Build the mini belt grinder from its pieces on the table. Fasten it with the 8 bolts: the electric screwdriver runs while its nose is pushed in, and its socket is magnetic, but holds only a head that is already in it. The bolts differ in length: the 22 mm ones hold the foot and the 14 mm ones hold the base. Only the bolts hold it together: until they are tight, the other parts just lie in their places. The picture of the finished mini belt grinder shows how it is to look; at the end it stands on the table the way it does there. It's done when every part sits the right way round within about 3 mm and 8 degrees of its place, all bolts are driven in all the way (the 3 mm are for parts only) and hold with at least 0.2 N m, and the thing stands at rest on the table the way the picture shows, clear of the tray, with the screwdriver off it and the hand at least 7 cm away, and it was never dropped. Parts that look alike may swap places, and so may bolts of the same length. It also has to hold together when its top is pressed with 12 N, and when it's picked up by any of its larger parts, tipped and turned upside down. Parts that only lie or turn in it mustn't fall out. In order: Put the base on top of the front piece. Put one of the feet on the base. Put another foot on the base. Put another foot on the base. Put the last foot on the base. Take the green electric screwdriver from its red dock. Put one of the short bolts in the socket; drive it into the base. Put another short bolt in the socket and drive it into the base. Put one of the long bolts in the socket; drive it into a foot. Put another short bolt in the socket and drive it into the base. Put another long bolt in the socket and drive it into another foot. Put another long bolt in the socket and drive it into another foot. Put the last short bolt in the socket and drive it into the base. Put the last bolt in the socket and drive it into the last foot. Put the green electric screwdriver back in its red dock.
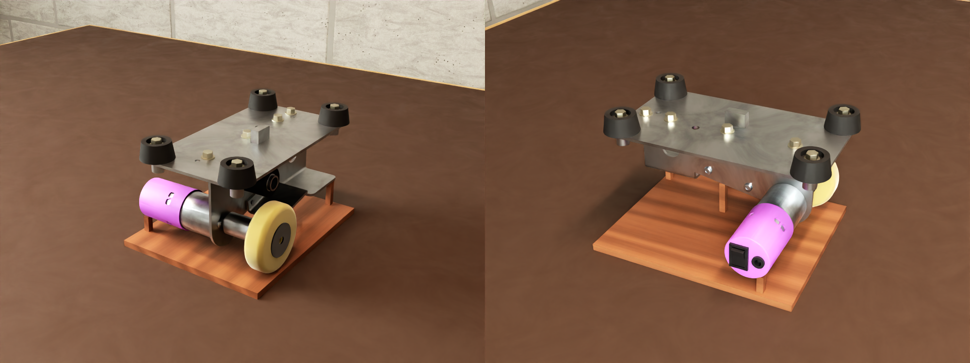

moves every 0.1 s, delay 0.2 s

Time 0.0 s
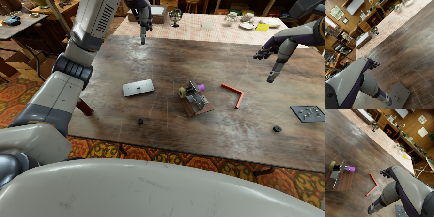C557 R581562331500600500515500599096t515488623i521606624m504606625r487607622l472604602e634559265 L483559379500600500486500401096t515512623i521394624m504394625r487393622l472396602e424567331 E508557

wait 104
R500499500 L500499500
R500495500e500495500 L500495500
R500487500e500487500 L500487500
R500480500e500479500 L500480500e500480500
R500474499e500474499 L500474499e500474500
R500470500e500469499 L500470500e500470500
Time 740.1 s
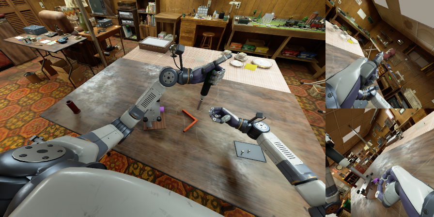C550 R559625345401511495495500600000t518541606i519554608m507545562r490543556l478542551e614609242 L559563339580504440440504420000t565405579i522465562m505469563r489471562l472460573e450617319 E522549

R477500507500502513500e470523503
R481500506499502511500e472519503
R483500504499501509500
R487500503500501506500
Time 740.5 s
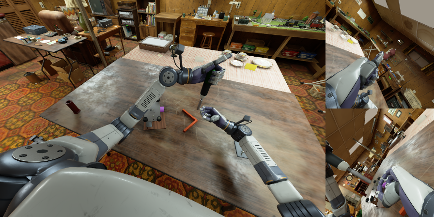C550 R548624349401489499499499600000t518541606i519554608m507545562r490543556l478542551e601620244 L559562339580504440440504420000t565405579i522465562m505469563r489471562l472460573e450617319 E522549

R492500502500501504500
R497500501
R499500500500500500500
Rt502509495
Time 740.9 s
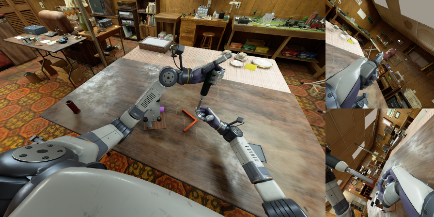C550 R543623350402479501501500600000t518541606i519554608m507545562r490543556l478542551e594625244 L559562339580504440440504420000t565405579i522465562m505469563r489471562l472460573e450617319 E522549

hold
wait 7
R502498499
R503497498t502509496
R503495498
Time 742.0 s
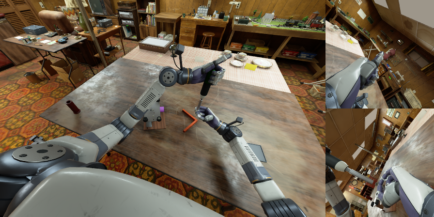C550 R542624350402479501501500600000t518541606i519554608m507545562r490543556l478542551e594625245 L559563339580504440440504420000t565405579i522465562m505469563r489471562l472460573e450617319 E522549

R501495499
R500495499499500500500
R499496499498500500500
R499495499497500500500
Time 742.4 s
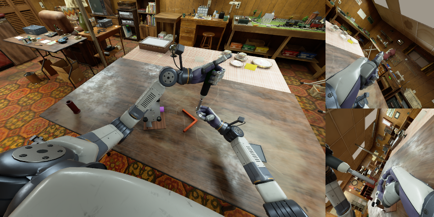C550 R543622350402479501501500600000t518541606i519554608m507545562r490543556l478542551e595625244 L559563339580504440440504420000t565405579i522465562m505469563r489471562l472460573e450617319 E522549

R499494499496500500500
R500494499496500500500
R500495500497498500500i503488490 L500501499501501501500
R500496501499492500500 L499501498500505501500
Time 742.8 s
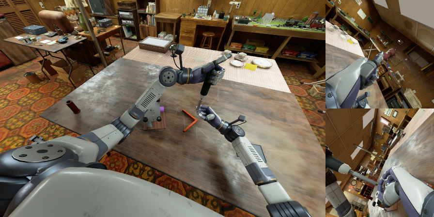C550 R543620350402480502501504600000t518541606i519554608m507545562r490543556l478542551e597624243 L559562339580504440440505420000t565405579i522465562m505469563r489471562l472460572e450617319 E522549

R500498502500486500500 L498501498500508500500
R500499502500483500500 L498502498500510500500
R500499501500483500500 L497502498500510500500
R500498500500483500500 L496501497500510500500
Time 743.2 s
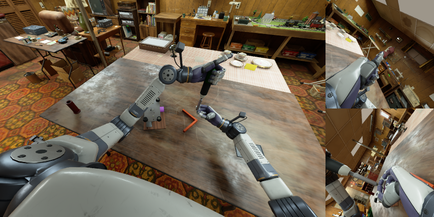C550 R543619350402479492491507599000t518541606i519555608m507545562r490543556l478542551e598621248 L558562338576506435435504424000t565405579i522465562m505469563r489471562l472460572e450616321 E522549

R500498500500486500500 L496500497500508499500
R500499500500498499500 L499499500500501499500
R500500499500510499500 L501499502500495500500
R500500497500516500500 L503499502500491500500
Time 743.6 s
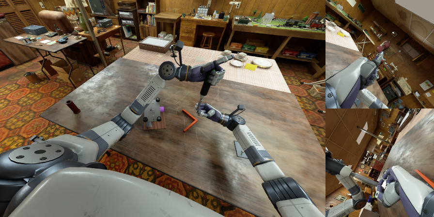C550 R543619349407479471469507595000t518541606i519555608m507545562r490543556l478542551e596616259 L557563337567505426426504433000t565405579i522465562m505469562r489471562l472460572e451615322 E522549

R499500497500517500500 L503499501501490500500
R499500499500517500500 L503499503501490500500
R500501499500517500500e502511472 L503499504501490500500e495502498
R500501499500518500500 L503500504501490500500
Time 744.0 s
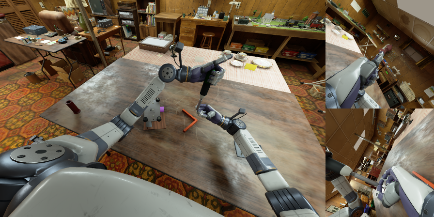C550 R543619349403479487486507599000t518541606i519554608m507545562r490543556l478542551e598620250 L558563338574505433433504426000t565405579i522465562m505469562r489471561l472460572e450616321 E522549

R500500498500518500500 L503499503501490500500
R499499498500517500500 L502499502501490500500
R499499498500517500500 L502499502501490500500
R499500499500517500500 L502500503500491500500
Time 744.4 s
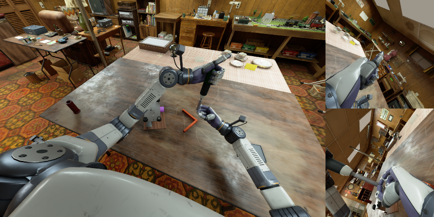C550 R543619350403480511510507599000t518541606i519555608m507545562r490543556l478542551e597625239 L559563340583505444444504417000t565405579i522465562m505469562r489471561l472460572e449617319 E522549

R500500499500514500500 L501499503500492500500
R500500500500502500500 L500499500501499500500e498499501
R500500501500491500500 L499499497501506500500
R501500502500484500500e512489519 L499500497500509501500
